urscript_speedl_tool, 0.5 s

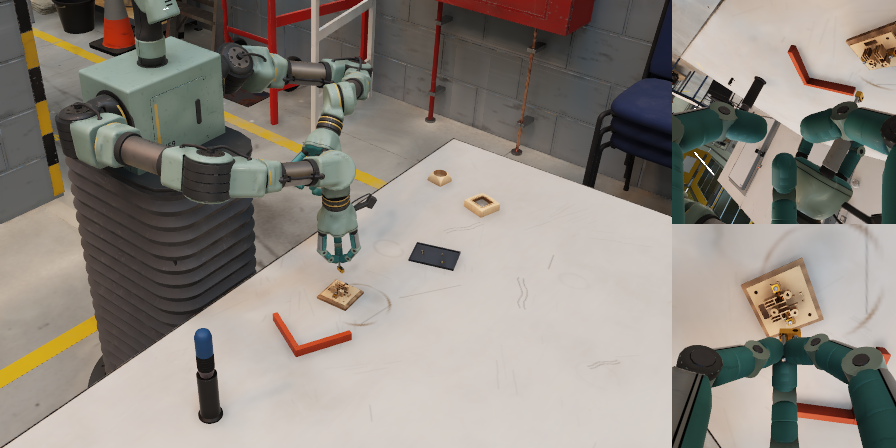R 24 1084 1473, 6 99 8, 6 8 -100, 1, tips 0 -9 144, 7 4 144, -7 4 144. L -47 997 1608, -28 64 -71, 62 69 38, 26, tips 0 21 132, 19 -10 132, -18 -10 133. Base. Camera 1204, 1 56 83, 100 -2 0

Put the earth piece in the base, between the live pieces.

speedl(in_tool([0.020, 0.001, 0.084, -0.06, -0.15, -0.58]), a=5) # right
rq_move(255) # right
set_thumb([0.000, 0.000, 0.000]) # right
set_index([0.000, 0.000, 0.000]) # right
set_middle([0.000, 0.000, 0.000]) # right
speedl(in_tool([0.000, 0.001, -0.001, 0.00, 0.00, 0.00]), a=5) # left
rq_move(208) # left
set_thumb([0.000, 0.000, 0.000]) # left
set_index([0.000, 0.000, 0.000]) # left
set_middle([0.000, 0.000, 0.000]) # left
set_base([0.000, 0.000, 0.000])
